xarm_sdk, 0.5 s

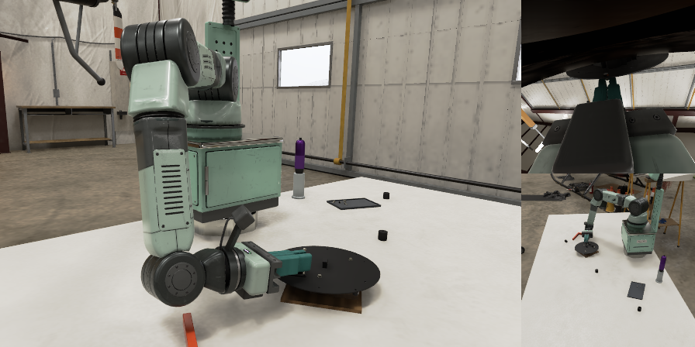R 402 -123 827, 18 98 -11, -98 18 0, 6. Camera 806 -572 1091, -74 65 -19, 66 75 2
arm.set_servo_cartesian([401.9, -123.2, 827.2, 179.1, 83.7, -101.3])
arm.set_gripper_position(55)

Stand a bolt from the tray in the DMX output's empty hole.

arm.set_servo_cartesian([401.5, -122.9, 823.9, 179.2, 83.8, -101.1])
arm.set_gripper_position(0)
